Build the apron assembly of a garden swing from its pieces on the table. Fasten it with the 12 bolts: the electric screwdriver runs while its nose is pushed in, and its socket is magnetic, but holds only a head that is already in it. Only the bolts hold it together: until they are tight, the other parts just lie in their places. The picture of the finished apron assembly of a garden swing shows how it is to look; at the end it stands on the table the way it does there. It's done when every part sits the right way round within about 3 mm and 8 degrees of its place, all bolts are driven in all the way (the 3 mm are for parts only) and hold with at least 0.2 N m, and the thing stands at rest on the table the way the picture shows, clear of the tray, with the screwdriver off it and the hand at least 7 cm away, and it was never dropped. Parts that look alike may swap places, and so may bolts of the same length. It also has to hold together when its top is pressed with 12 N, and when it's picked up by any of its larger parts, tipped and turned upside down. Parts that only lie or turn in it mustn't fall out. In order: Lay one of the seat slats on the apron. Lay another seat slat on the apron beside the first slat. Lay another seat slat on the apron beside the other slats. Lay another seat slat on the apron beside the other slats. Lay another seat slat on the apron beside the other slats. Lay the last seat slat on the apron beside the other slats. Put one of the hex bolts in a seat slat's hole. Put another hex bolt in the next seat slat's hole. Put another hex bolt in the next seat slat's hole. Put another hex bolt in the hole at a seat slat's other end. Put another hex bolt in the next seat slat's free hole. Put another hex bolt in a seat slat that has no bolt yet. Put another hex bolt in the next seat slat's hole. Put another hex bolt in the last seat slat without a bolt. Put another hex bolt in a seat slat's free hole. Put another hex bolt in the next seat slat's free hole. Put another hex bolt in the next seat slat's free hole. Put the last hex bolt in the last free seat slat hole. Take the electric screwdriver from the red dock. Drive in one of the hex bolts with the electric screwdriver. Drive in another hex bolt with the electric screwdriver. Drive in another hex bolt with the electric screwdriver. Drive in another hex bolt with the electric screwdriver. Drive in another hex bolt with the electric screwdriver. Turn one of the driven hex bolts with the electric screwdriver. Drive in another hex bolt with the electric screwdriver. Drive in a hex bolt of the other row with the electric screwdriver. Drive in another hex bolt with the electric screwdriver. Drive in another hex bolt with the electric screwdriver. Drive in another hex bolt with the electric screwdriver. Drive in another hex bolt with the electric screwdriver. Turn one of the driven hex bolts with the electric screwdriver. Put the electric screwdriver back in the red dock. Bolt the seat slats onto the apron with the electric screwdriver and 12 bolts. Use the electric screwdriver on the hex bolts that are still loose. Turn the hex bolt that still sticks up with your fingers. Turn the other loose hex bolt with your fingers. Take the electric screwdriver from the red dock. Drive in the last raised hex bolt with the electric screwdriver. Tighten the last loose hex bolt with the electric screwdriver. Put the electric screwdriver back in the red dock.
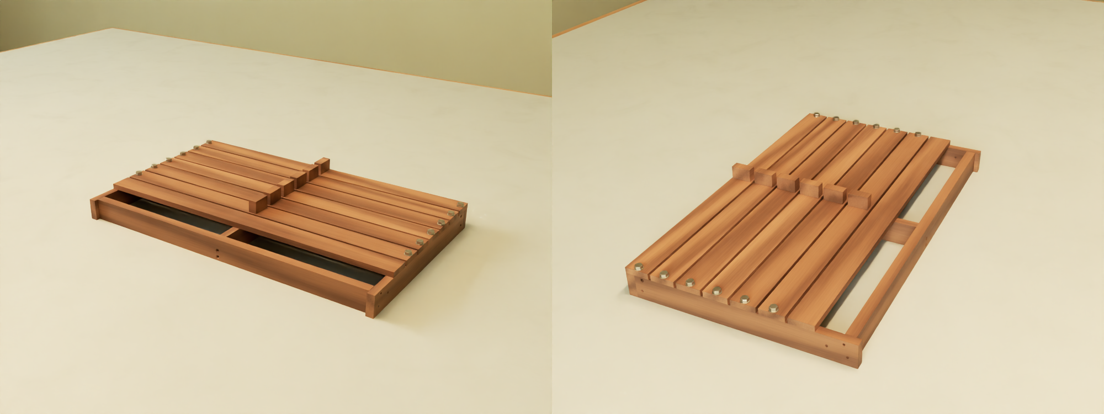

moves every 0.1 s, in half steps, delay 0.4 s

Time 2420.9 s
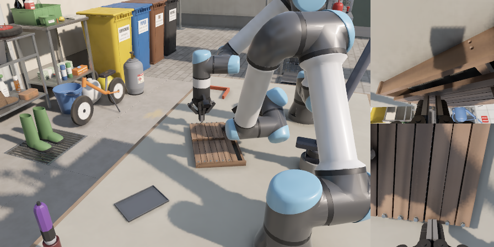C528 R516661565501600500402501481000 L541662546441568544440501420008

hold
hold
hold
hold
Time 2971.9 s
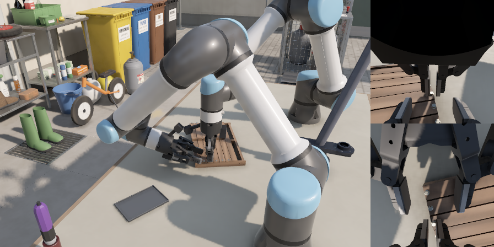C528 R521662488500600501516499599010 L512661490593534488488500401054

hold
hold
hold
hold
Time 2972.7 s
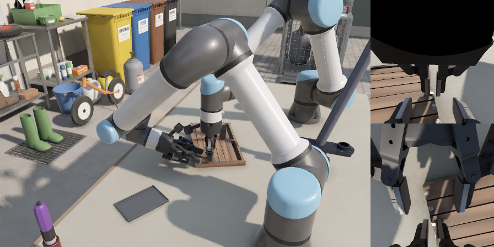C528 R521662488500600501516499599010 L512661490593534488488500401054

hold
hold
hold
hold
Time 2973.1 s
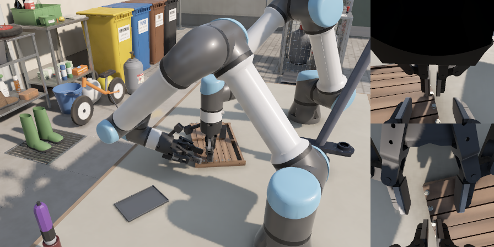C528 R521662488500600501516499599010 L512661490593534488488500401054

hold
hold
hold
hold
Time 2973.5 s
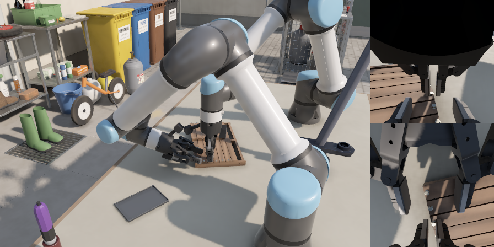C528 R521662488500600501516499599010 L512661490593534488488500401054

hold
hold
hold
hold
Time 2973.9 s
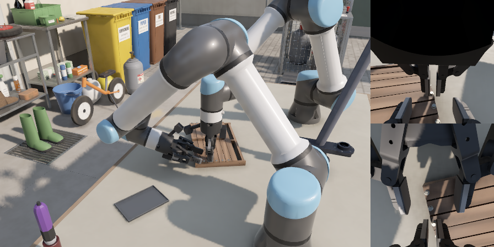C528 R521662488500600501516499599010 L512661490593534488488500401054

hold
hold
hold
R500500500500496500500
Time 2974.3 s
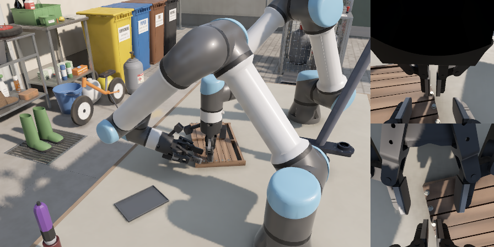C528 R521662488500600501516499599010 L512661490593534488488500401054

R499500503500482500500
R500500504500476500500
R501502502500484500500
R500504500
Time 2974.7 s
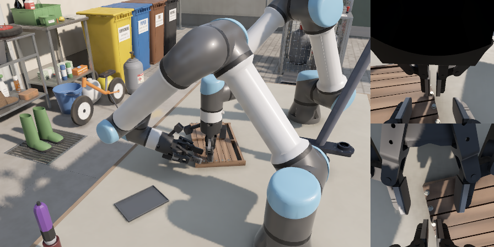C528 R521662488500600501515499599010 L512661490593534488488500401054

R500504500
hold
hold
R500500500
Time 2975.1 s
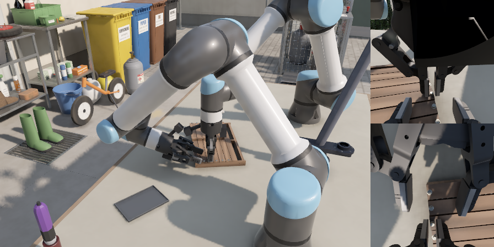C528 R521662489500600501503499600010 L512661490593534488488500401054

hold
hold
hold
hold
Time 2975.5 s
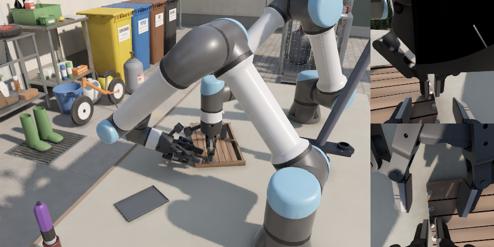C528 R521662489500600501503499600010 L512661490593534488488500401054

hold
hold
hold
hold
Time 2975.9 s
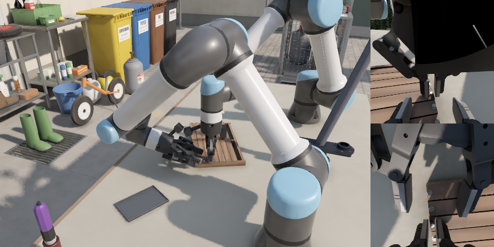C528 R521662489500600501503499600010 L512661490593534488488500401054

hold
hold
hold
hold
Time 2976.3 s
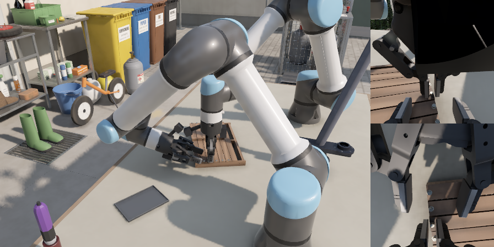C528 R521662489500600501503499600010 L512661490593534488488500401054

hold
hold
R500500500500500500490
hold
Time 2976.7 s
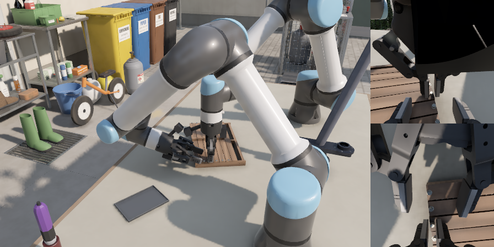C528 R521662489500600501503499600010 L512661490593534488488500401054

hold
hold
hold
hold
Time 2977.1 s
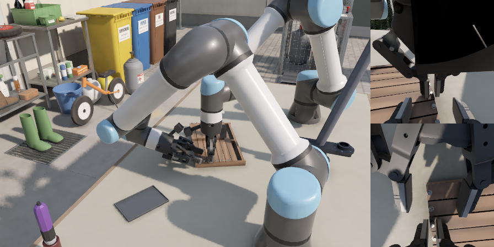C528 R521662489500600501503499600010 L512661490593534488488500401054

R500504500
hold
hold
R500500500
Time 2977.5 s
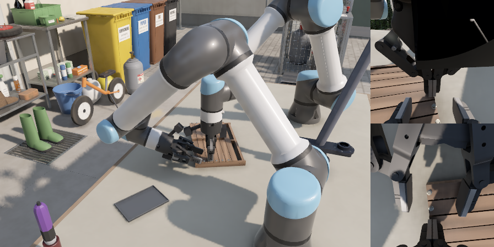C528 R521662489500600501503499600000 L512661490593534488488500401054

hold
hold
hold
hold
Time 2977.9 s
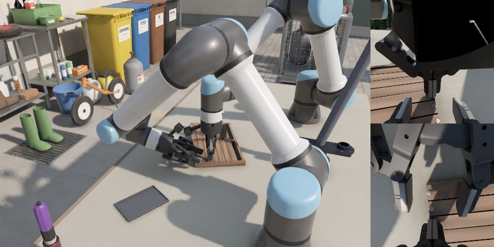C528 R521662489500600501503499600000 L512661490593534488488500401054

hold
hold
hold
hold
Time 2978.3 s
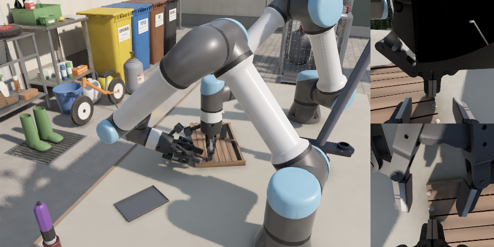C528 R521662489500600501503499600000 L512661490593534488488500401054

hold
hold
hold
hold
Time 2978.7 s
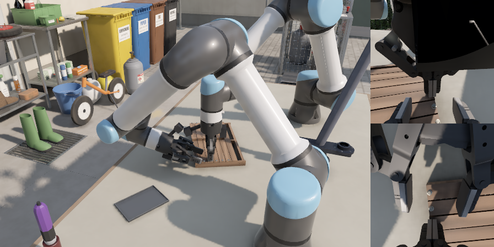C528 R521662489500600501503499600000 L512661490593534488488500401054

hold
hold
hold
hold
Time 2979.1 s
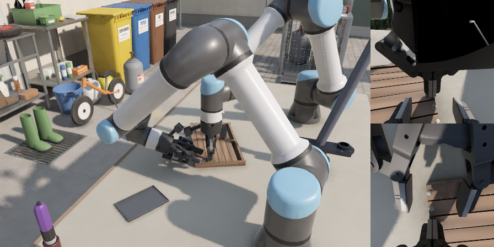C528 R521662489500600501503499600000 L512661490593534488488500401054

hold
hold
hold
hold
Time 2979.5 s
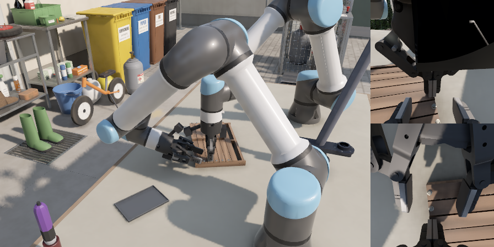C528 R521662489500600501503499600000 L512661490593534488488500401054

hold
hold
hold
hold
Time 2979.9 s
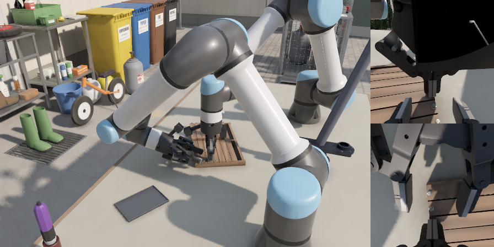C528 R521662489500600501503499600000 L512661490593534488488500401054

hold
hold
hold
hold
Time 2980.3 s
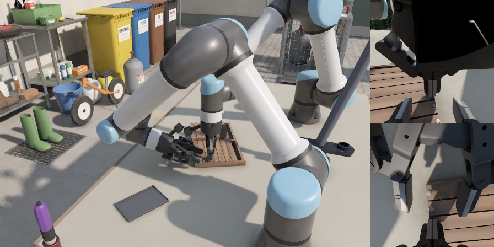C528 R521662489500600501503499600000 L512661490593534488488500401054

hold
hold
hold
hold
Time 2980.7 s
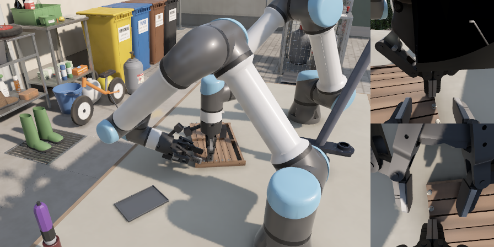C528 R521662489500600501503499600000 L512661490593534488488500401054

hold
hold
hold
hold
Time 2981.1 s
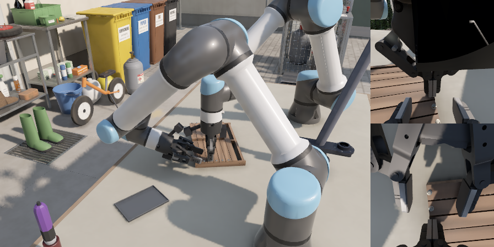C528 R521662489500600501503499600000 L512661490593534488488500401054

hold
hold
hold
hold
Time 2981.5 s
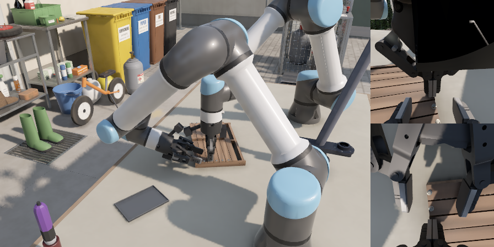C528 R521662489500600501503499600000 L512661490593534488488500401054

hold
hold
hold
hold
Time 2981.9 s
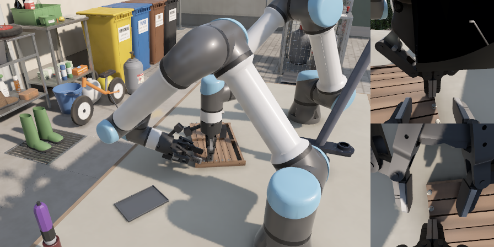C528 R521662489500600501503499600000 L512661490593534488488500401054

hold
hold
hold
hold
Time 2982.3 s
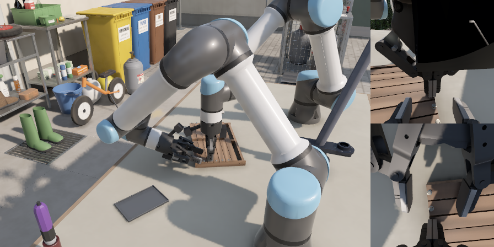C528 R521662489500600501503499600000 L512661490593534488488500401054

hold
hold
hold
hold
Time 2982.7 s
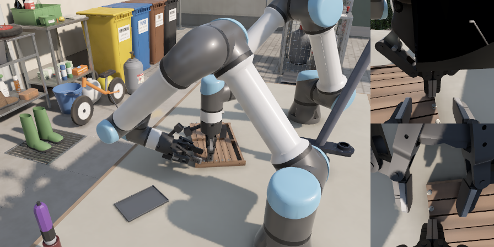C528 R521662489500600501503499600000 L512661490593534488488500401054

R500498500
R500496500500500500514
R500496500500500500510
hold
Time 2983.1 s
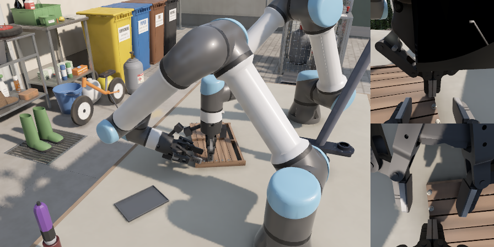C528 R521662489500600501503499600000 L512661490593534488488500401054

hold
hold
hold
hold
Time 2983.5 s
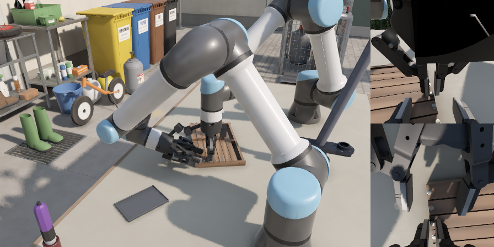C528 R521662489500600501503499600010 L512661490593534488488500401054

hold
hold
hold
hold
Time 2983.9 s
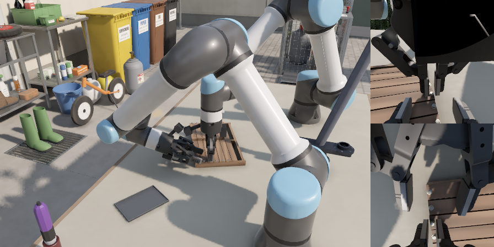C528 R521662489500600501503499600010 L512661490593534488488500401054

hold
hold
hold
hold
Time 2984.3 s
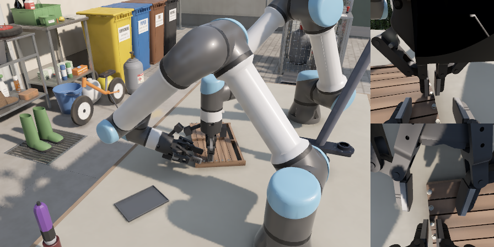C528 R521662489500600501503499600010 L512661490593534488488500401054

hold
hold
hold
hold
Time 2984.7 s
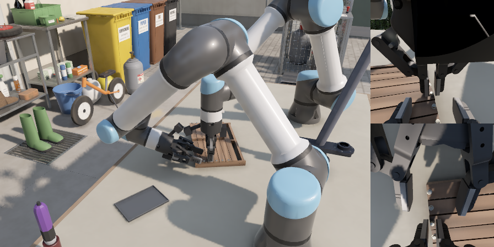C528 R521662489500600501503499600010 L512661490593534488488500401054

hold
hold
hold
R500502500
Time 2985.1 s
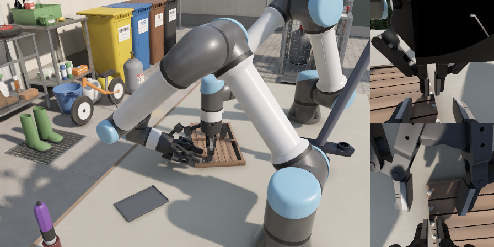C528 R521662489500600501503499600010 L512661490593534488488500401054

R500504500
R500504500
R500504500
hold
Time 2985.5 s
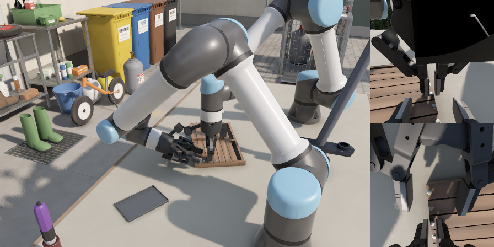C528 R521662489500600501503499600010 L512661490593534488488500401054

R500502500
hold
hold
hold
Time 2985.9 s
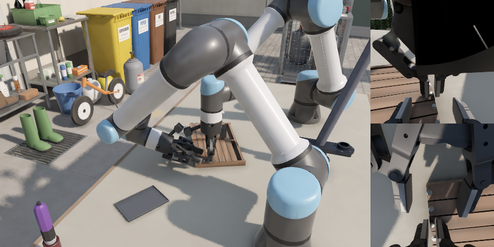C528 R521663489500600501503499600010 L512661490593534488488500401054

hold
hold
hold
hold
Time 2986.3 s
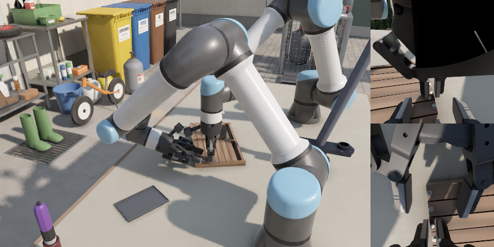C528 R521663489500600501503499600010 L512661490593534488488500401054

hold
hold
hold
hold
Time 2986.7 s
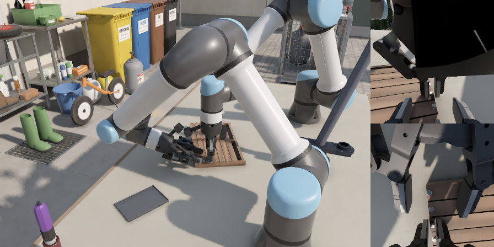C528 R521663489500600501503499600010 L512661490593534488488500401054

hold
hold
hold
R500500500500500500490
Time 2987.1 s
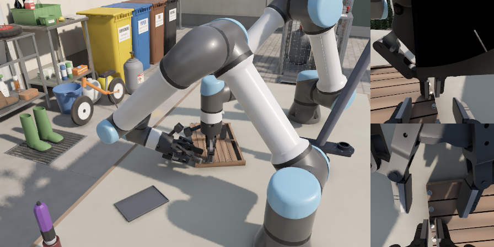C528 R521663489500600501503499600010 L512661490593534488488500401054

hold
hold
hold
hold
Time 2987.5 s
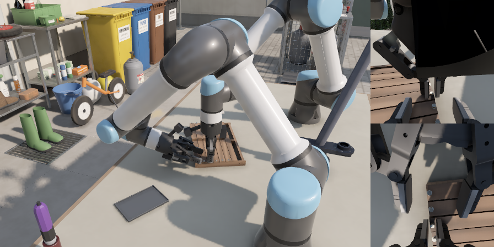C528 R521663489500600501503499600005 L512661490593534488488500401054

hold
hold
hold
hold
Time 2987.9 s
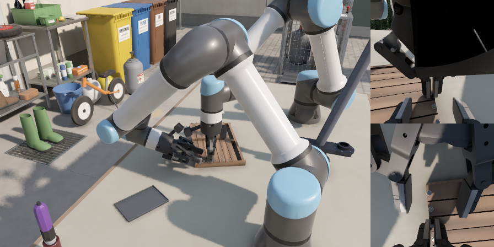C528 R521663489500600501503499600004 L512661490593534488488500401054

hold
hold
hold
hold
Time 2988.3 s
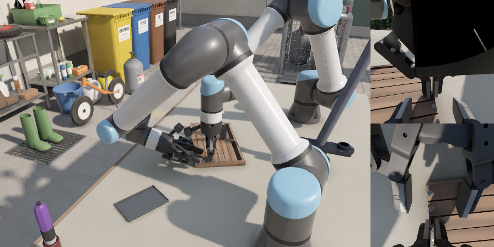C528 R521663489500600501503499600004 L512661490593534488488500401054

hold
hold
R500502500
R500508500
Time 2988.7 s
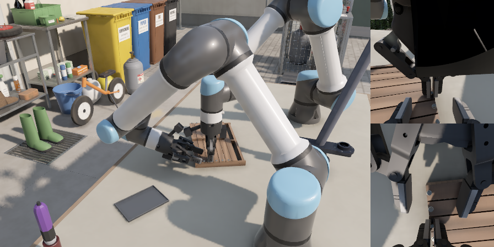C528 R521663489500600501503499600004 L512661490593534488488500401054

R500514500
R500520500
R500526500
R500530500
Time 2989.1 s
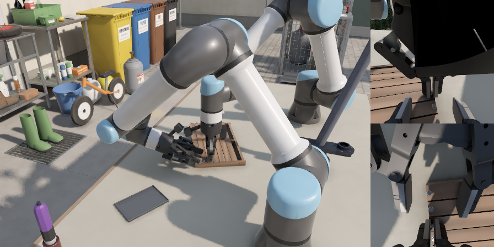C528 R521663489500600501503499600004 L512661490593534488488500401054

R500534500
hold
R500536500
hold
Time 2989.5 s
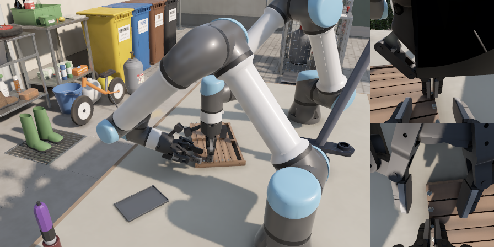C528 R521663489500600501503499600004 L512661490593534488488500401054

hold
hold
hold
hold
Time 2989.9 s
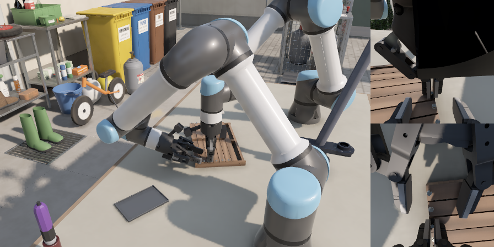C528 R521663489500600501503499600004 L512661490593534488488500401054

hold
hold
hold
hold
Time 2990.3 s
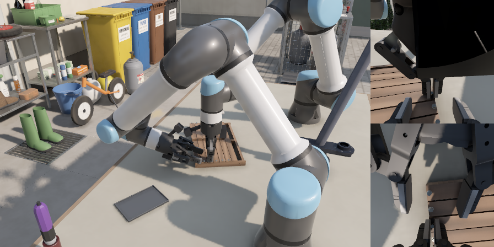C528 R521663489500600501503499600004 L512661490593534488488500401054

hold
hold
hold
L503500501500498500500
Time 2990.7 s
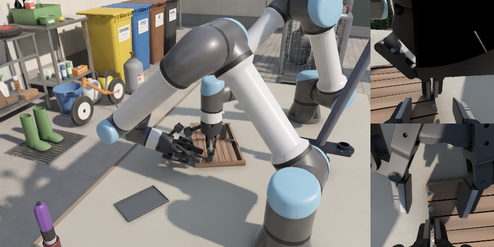C528 R521663489500600501503499600004 L512661490593534488488500401054

L508502498500496500500
L511502499500494500500
L511502499500494500500
L511500499500494500500
